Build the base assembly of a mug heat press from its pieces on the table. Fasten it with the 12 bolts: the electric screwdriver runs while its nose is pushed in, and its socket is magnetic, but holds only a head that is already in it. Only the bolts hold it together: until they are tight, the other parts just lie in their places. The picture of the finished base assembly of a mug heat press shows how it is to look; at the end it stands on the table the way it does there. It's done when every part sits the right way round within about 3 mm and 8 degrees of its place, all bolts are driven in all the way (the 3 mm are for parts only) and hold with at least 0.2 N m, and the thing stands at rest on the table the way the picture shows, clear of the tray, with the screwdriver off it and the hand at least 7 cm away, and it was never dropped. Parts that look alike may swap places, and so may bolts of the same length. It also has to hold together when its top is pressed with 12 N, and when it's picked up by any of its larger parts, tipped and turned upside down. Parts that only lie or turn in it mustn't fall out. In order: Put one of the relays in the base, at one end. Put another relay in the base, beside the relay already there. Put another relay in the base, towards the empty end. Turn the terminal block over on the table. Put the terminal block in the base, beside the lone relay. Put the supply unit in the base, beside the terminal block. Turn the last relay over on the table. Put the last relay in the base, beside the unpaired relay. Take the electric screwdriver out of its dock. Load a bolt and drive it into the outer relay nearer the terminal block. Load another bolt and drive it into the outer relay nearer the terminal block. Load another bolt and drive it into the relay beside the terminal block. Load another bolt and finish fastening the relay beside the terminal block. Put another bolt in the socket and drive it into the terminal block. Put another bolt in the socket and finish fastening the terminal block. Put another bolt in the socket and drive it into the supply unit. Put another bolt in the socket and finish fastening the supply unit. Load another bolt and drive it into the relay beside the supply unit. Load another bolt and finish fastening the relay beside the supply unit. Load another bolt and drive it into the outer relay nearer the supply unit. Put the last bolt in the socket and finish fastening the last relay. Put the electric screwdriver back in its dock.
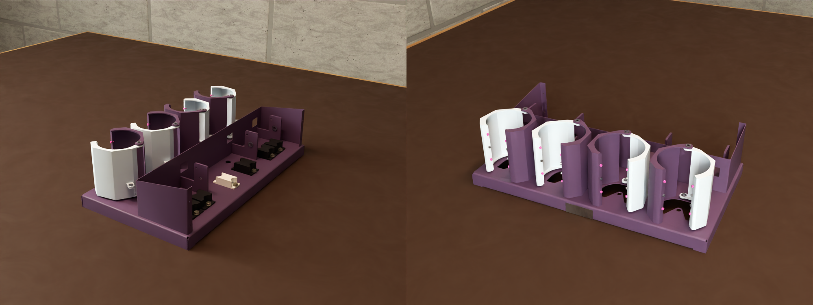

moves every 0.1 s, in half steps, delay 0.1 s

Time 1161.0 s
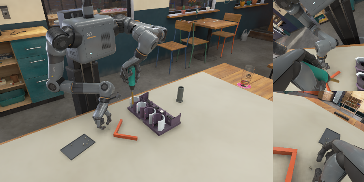C531 R453677449524596489438506422006t517530608i525563609m506544575r487540567e372635503 L492609460510599489597488481028t517475623i526430624m506431624r486457556e533571541

R502504499 Li501513497m499512496
R506510498 Li501513497m499512496
R509516497 Li501513497m499512496
R509520497 Li501513497m499512496
R506520498 Li501513497m499512496
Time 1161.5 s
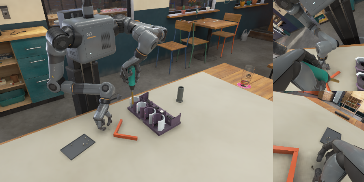C531 R454679449524596489438507422006t517530608i525563609m506544575r487540567e374635502 L492609460510599489597488481028t517475623i526430624m506431624r486457556e533571541

R502516499 Li501513497m499512496
R500510500 Li501513497m499512496
R500506500 Li501513497m499512496
Li501513497m499512496
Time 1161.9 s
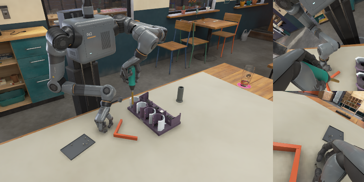C531 R455682448524596489438506422006t517530608i525563609m506544575r487540567e374635502 L492609460510599489597488481028t517475623i526430624m506431624r486457556e533571541

Li501513497m499512496
Rt500504500i500496500 Li501513497m499512496
Rt500505500i500495500 Li501513497m499512496
Li501513497m499512496
Ri500495500 Li501513497m499512496
